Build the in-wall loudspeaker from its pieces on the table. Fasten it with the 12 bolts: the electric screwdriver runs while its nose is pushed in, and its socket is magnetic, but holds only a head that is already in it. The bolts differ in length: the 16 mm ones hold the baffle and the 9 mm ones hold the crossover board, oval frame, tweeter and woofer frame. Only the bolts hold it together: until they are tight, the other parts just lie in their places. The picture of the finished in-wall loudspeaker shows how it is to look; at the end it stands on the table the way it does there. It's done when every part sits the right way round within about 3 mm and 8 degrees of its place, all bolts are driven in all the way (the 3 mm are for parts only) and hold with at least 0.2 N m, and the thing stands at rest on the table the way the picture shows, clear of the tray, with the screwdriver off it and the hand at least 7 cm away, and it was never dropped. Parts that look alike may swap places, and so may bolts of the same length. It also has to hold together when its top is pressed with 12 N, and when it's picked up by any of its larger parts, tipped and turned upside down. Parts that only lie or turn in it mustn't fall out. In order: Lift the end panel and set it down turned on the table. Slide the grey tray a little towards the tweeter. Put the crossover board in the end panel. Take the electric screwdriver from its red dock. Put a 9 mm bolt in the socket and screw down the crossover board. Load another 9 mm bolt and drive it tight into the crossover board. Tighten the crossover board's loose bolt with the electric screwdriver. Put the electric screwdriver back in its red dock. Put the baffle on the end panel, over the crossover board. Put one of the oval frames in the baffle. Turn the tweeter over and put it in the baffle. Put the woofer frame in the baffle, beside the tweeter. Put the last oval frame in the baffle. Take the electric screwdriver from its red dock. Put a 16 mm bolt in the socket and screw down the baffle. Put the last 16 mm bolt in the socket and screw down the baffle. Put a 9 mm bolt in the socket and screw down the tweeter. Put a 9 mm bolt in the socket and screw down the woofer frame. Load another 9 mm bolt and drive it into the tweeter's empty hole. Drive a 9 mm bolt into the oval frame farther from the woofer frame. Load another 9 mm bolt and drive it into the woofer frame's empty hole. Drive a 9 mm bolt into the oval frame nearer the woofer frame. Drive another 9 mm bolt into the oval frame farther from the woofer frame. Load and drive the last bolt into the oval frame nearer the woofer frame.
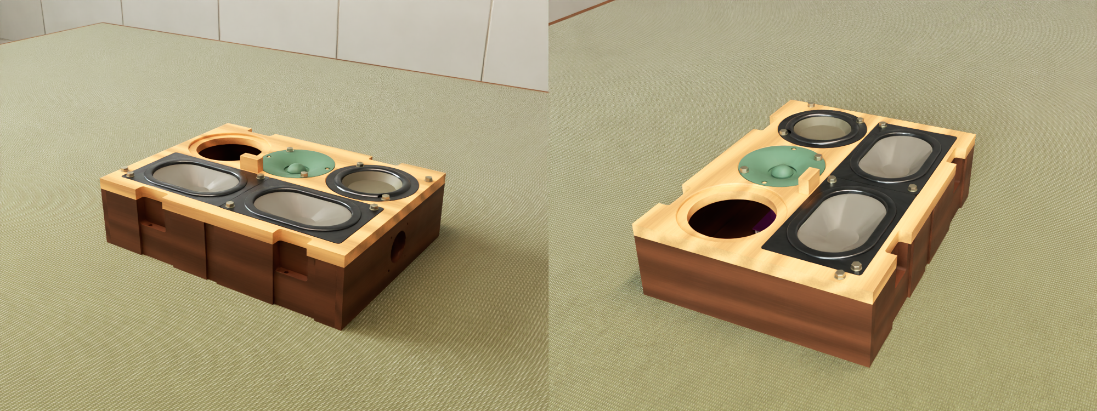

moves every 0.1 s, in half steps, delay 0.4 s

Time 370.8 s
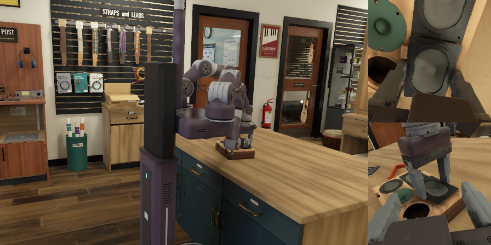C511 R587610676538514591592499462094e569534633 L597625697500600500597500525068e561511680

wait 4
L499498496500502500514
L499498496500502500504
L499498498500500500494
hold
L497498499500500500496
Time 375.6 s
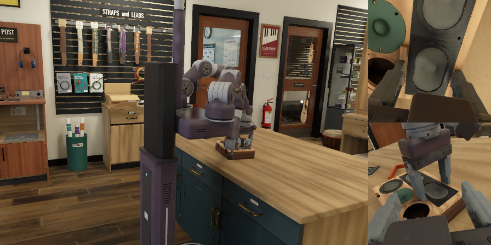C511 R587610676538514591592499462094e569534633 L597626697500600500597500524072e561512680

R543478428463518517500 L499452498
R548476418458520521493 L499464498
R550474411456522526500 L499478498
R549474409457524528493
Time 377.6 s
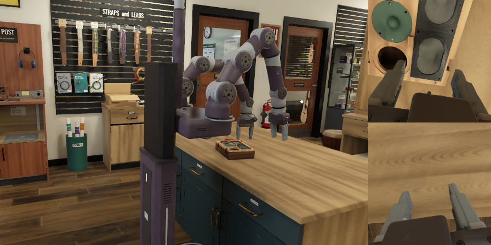C511 R623588607513599507551500414058e586470587 L597613697500600500597500524072e558502678

R509490484497506503500
hold
R499498498
hold
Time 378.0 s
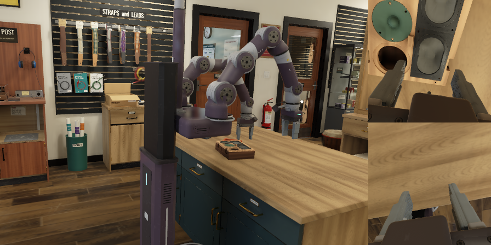C511 R630583594501600501539501408058e589470581 L597613697500600500597500524072e558502678

hold
B498505505
B494517518
B489532533
B484544546
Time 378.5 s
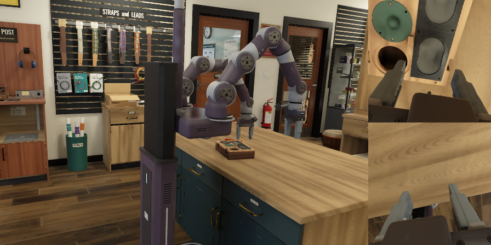C511 R631582592500600500537500407058e590470580 L597613697500600500597500524072e558502678

B481552553
B480554556
B481550552
B484542544
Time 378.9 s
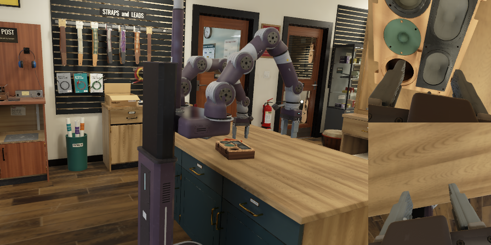C511 R628583602499600501541501409058e585470589 L588613705499600500596501529072e549502685

B489529531
B495515516
B501511512
B505521522
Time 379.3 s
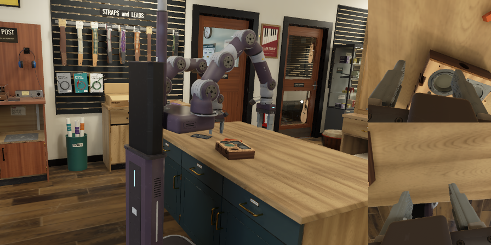C511 R609582634500600500553500415058e569470616 L556614731500600499591500542072e518502706

B507536539
B509548552
B510555559
B510554558
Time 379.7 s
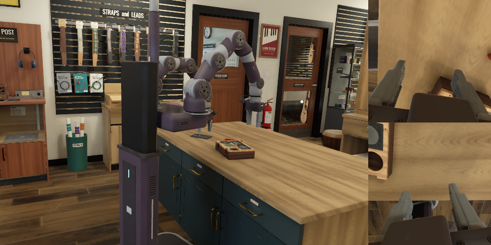C511 R598582650500600500560500420058e562471627 L537613742500600500587500549072e505502713

B508547551
R506500487 B506534538
B503518520
B504509512
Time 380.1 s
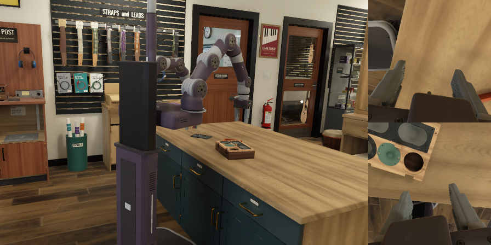C511 R587583678500600500569500428058e550470655 L515614762500600500581501559072e482502733

B511515520
B519528537
B526539551
B530545559
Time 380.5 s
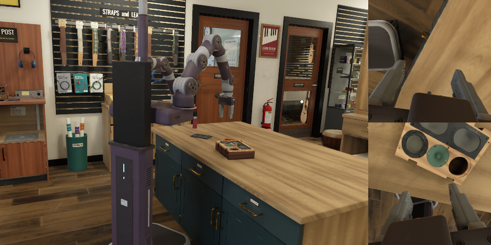C511 R568582707500600499578499437058e539470675 L486614781500600499572500569072e462502745

B530546559
B526541553
B520531541
B512517524
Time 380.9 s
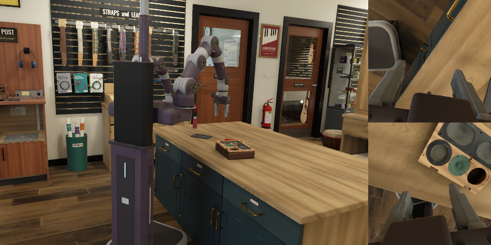C511 R559583728499600500584501445058e531470695 L470613794499600500565500576072e448502757

B508508513
B513509517
B525516532
B537524548
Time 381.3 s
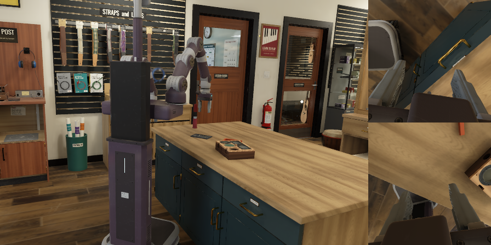C511 R535582763500600499591499459058e515470723 L438614814501600499553500585072e424502772

B545530557
B547531559
B542528554
B533522544
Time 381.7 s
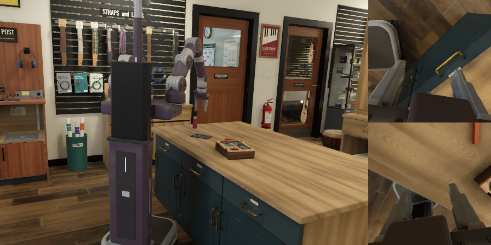C511 R530582773499600501593501464058e510470736 L429612819499600500548500588072e415502779

B521514528
B510505513
B512502513
B524504525
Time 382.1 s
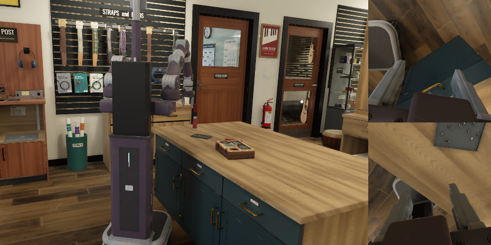C511 R508583807500600499598500478058e493470768 L402614838500600499534501594072e394502795

B538507540
B547509550
B551510555
B551510555
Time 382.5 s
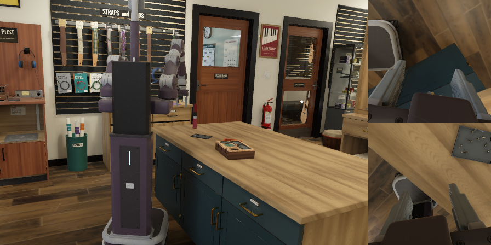C511 R496582819500600500599500485058e487470778 L389613842500600500528500596072e385502799

B544508548
B534506538
B520504523
B510500511
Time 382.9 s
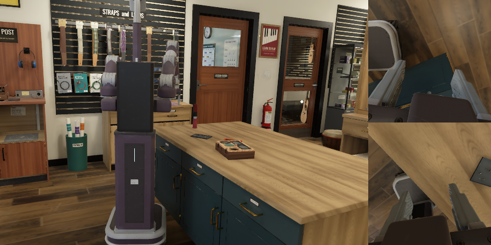C511 R478583848500600500600500500058e475471804 L368614855500600499514501599072e371502811

B513496513
B525490525
B539486539
B548483549
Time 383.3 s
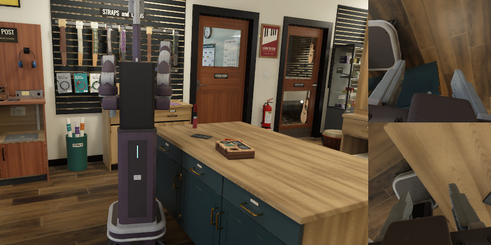C511 R462583867500600500599500510058e462470823 L352614862500600499503501600072e359502819

B553483554
B552483553
B547484548
B536487538
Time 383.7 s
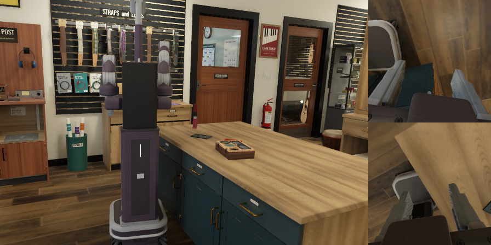C511 R455582878500600501598500517058e459471837 L345613866500600500496500600072e356502825

B523492524
hold
hold
hold
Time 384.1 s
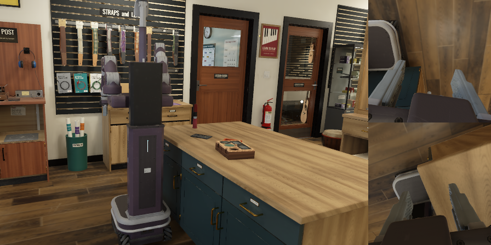C511 R439583904500600499595500530058e447470863 L332614877500600499482501598072e347502836

hold
hold
hold
hold
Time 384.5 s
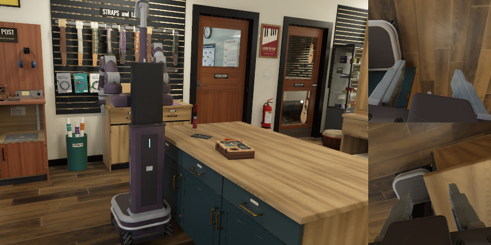C511 R431582912500600500593500536058e443470870 L326614879500600500477500597072e344502839

hold
hold
hold
hold
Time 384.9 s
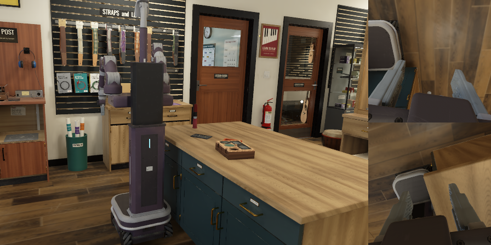C511 R431583912500600500593500536058e443471870 L326614879500600499477501597072e344502839

R510498499500504500500
R528498495500508500500
R549498490500514500500
R566498488500518500500
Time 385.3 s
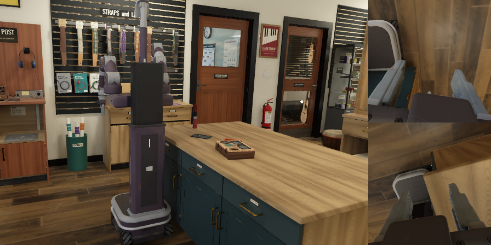C511 R431582912500600500593500536058e443470870 L326613879500600500477500597072e344502839

R581498489500522500500
R593498487500528500500
R599498487499532498500
R604498483499534498500
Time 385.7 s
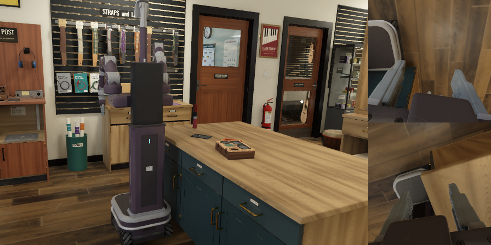C511 R436582911500600500595500531058e446470870 L326614879500600500477500597072e344502839

R605498485501534497500
R605498485501534497500
R604498483499534498500
R604500483499534498500
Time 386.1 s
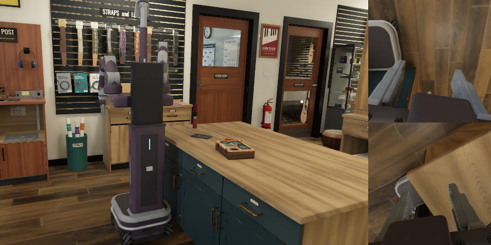C511 R454582909499600500599501512058e456468869 L326613879500600500477500597072e344502839

R605502485499532498500
R605500485499532498500
R605498485499532498500
R602498484499532498500
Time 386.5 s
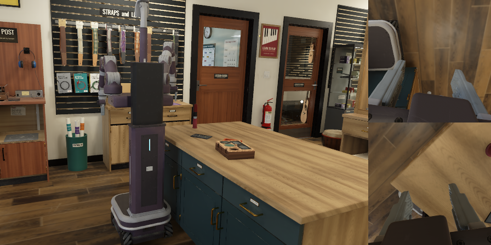C511 R476582906499600500599501487058e468468867 L326613879500600500477500597072e344502839

R599498485501528497500
R599496485501526497500
R588496487499522498500
R575498489499520498500
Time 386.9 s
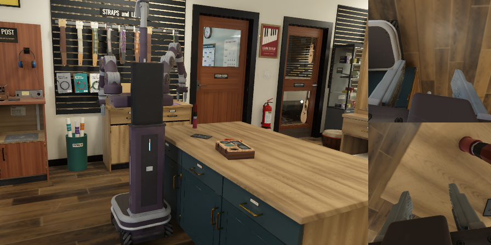C511 R498583904499600500594501465058e480470866 L326613879500600500477500597072e344502839

R556498491499514496500
R540498493501510497500
R523498494501506497500
R509496497
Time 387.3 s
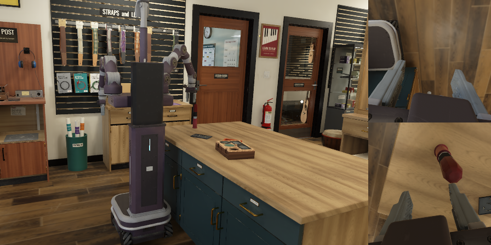C511 R516582901499600501586501449058e491473864 L326613879500600500477500597072e344502839

hold
hold
hold
hold
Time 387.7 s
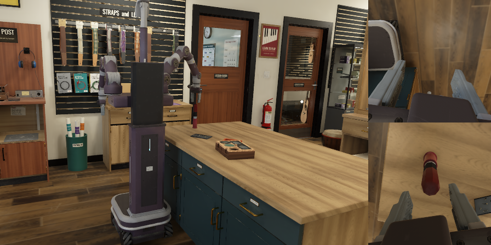C511 R526583900499600501581501441058e495475863 L326613879500600500477500597072e344502839

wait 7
R499502496
R499514496
R497526497
R497540499
R497550497
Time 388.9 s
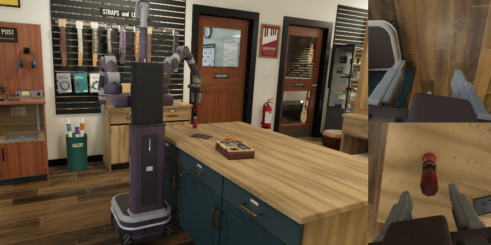C511 R527582900500600500581500441058e495475863 L326613879500600500477500597072e344502839

R499558496500500500500
R499560496
R499554498
R499544498
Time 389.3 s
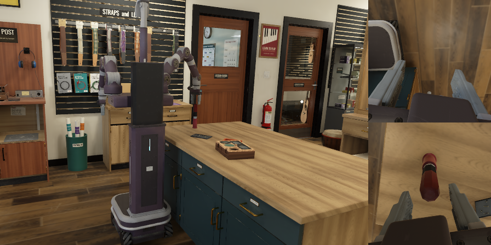C511 R527588900500600500581500441058e497478865 L326613879500600500477500597072e344502839

R497532497
R497522497
R499510496
hold
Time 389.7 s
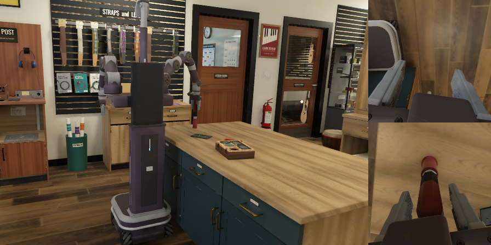C511 R527601900500600500581500441058e501486869 L326613879500600500477500597072e344502839

hold
R499498498500500500460
R499498498500500500460
R499498498500500500460
